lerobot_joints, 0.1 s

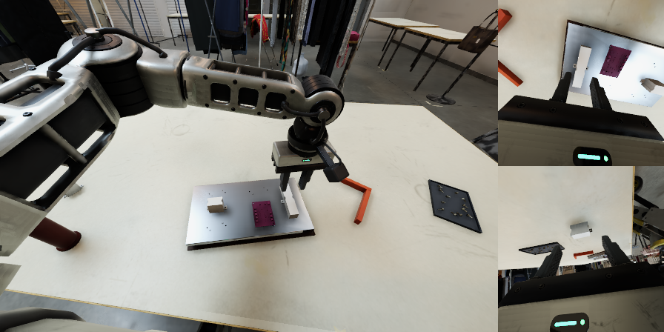R joints 100 90 -136 29 -26 106 46, 217 -647 76, 26 65 -71, -93 38 0, 75. L joints 99 3 -98 91 -81 82 100, 378 -70 107, 0 -1 -100, -23 97 -1, 36. Torso joints 315. Base. Head 6 46. Camera 120 9 429, 69 8 -72, 11 -99 0
{"right_j1.pos": 99.7, "right_j2.pos": 90.3, "right_j3.pos": -136.1, "right_j4.pos": 28.8, "right_j5.pos": -25.6, "right_j6.pos": 105.6, "right_j7.pos": 45.5, "right_grip.pos": 69, "left_j1.pos": 98.6, "left_j2.pos": 2.9, "left_j3.pos": -97.8, "left_j4.pos": 91.2, "left_j5.pos": -81.3, "left_j6.pos": 81.8, "left_j7.pos": 100.5, "left_grip.pos": 33, "t1.pos": 314.9, "forward.pos": 0.0, "left.pos": 0.0, "turn_left.pos": 0.0, "pan.pos": 6.4, "tilt.pos": 46.1}

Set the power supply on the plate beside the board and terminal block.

{"right_j1.pos": 100.1, "right_j2.pos": 90.6, "right_j3.pos": -135.7, "right_j4.pos": 29.6, "right_j5.pos": -26.3, "right_j6.pos": 105.2, "right_j7.pos": 46.0, "right_grip.pos": 58, "left_j1.pos": 98.6, "left_j2.pos": 2.9, "left_j3.pos": -97.8, "left_j4.pos": 91.2, "left_j5.pos": -81.3, "left_j6.pos": 81.8, "left_j7.pos": 100.4, "left_grip.pos": 33, "t1.pos": 314.9, "forward.pos": 0.0, "left.pos": 0.0, "turn_left.pos": 0.0, "pan.pos": 6.3, "tilt.pos": 46.1}
